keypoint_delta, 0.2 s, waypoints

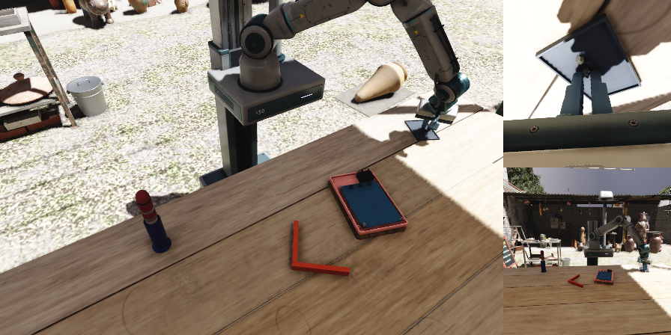R 608 667 891, 17 91 38, -91 0 40, 8. Base. Camera 688, -1 69 72, 100 2 0

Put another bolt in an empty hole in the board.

R500502500506500497495500502 B500500501
